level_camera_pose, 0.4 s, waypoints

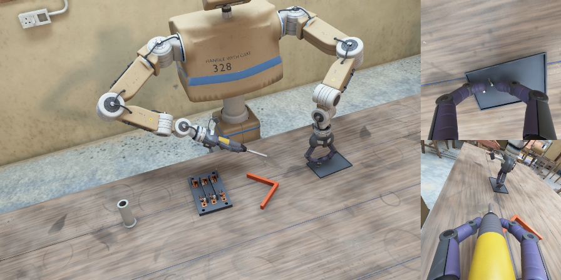R 1 915 1125, 87 49 -2, 13 -28 -95, 26, tips 0 -22 146, 0 21 146. L 316 1010 1105, 0 100 1, 99 0 15, 14, tips 0 16 130, 0 -15 131. Base. Camera 1025, -7 61 79, 99 12 0
R500729531587549498513472405026t500500500i500500500 L579752526500600501599500515014t500500500i500500500 B500500500

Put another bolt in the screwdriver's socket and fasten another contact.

R508740543594528480480495402012t500523491i500468484 L579756527500600501599500515014t500500499i500499500 B500501500
